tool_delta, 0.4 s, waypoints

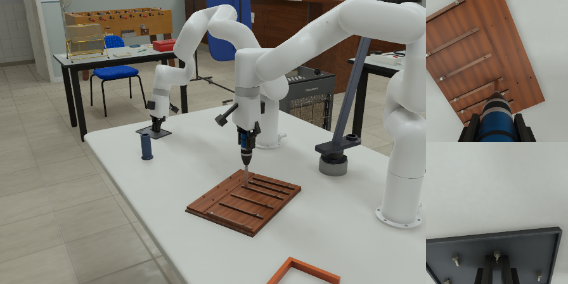R -279 657 1774, -19 97 -16, 65 0 -76, 10. L 93 495 1199, -1 100 1, -48 -1 88, 37. Camera 688, -1 39 92, 100 3 0

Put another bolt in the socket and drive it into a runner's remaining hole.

R500500500500500500490 L500500501500499500490
